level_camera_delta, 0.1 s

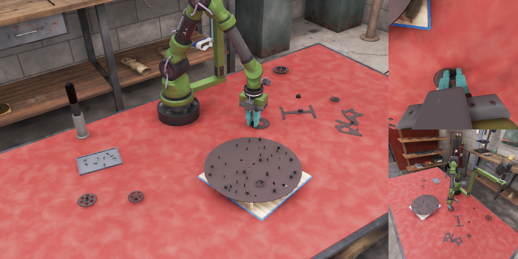R 169 901 1260, 1 100 0, -87 1 50, 17. Camera 917, -4 59 81, 100 6 0

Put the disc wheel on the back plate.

R500498500500500500483
